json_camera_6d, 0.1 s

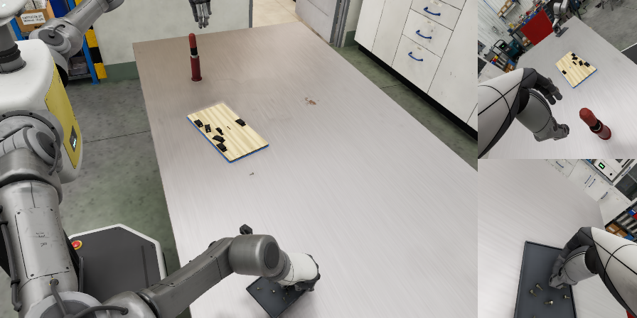R 131 299 842, -1 71 70, 97 -17 19, 0, tips 19 46 122, 20 55 124, 7 47 75, -11 44 67. L -158 -552 1406, 2 74 67, -47 -58 66, 49, tips 13 -18 134, 26 -83 135, 7 -83 135, -11 -43 72. Base. Camera 794, 0 -74 -67
{"right": {"position": [0.131, 0.299, 0.842], "rotation": [-0.254, -0.679, 0.689, 0.967, -0.172, 0.187], "gripper": 0.000, "thumb": [0.019, 0.046, 0.122], "index": [0.020, 0.055, 0.124], "middle": [0.007, 0.047, 0.075], "ring": [-0.011, 0.044, 0.067]}, "left": {"position": [-0.158, -0.552, 1.406], "rotation": [-0.882, 0.325, -0.342, -0.471, -0.584, 0.661], "gripper": 0.049, "thumb": [0.013, -0.018, 0.134], "index": [0.026, -0.083, 0.135], "middle": [0.007, -0.083, 0.135], "ring": [-0.011, -0.043, 0.072]}, "base": [0.000, 0.000, 0.000]}

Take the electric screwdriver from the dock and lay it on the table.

{"right": {"position": [0.131, 0.299, 0.843], "rotation": [-0.254, -0.679, 0.688, 0.967, -0.171, 0.188], "gripper": 0.000, "thumb": [0.019, 0.050, 0.121], "index": [0.021, 0.052, 0.122], "middle": [0.007, 0.047, 0.075], "ring": [-0.011, 0.044, 0.067]}, "left": {"position": [-0.165, -0.565, 1.419], "rotation": [-0.884, 0.319, -0.342, -0.468, -0.594, 0.655], "gripper": 0.050, "thumb": [0.013, -0.018, 0.134], "index": [0.026, -0.084, 0.135], "middle": [0.007, -0.083, 0.135], "ring": [-0.011, -0.043, 0.072]}, "base": [0.000, 0.000, 0.000]}
